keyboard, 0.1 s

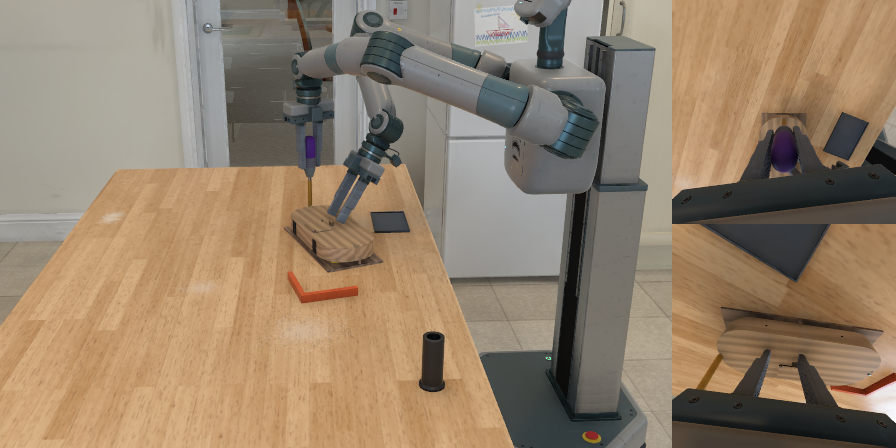R -4 731 1952, -49 84 -21, 39 0 -92, 50. L -77 621 2054, -1 100 1, 85 1 53, 34. Base. Camera 1562, 0 36 93, 100 1 0

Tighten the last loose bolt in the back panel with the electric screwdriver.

L> a1 w1 x10
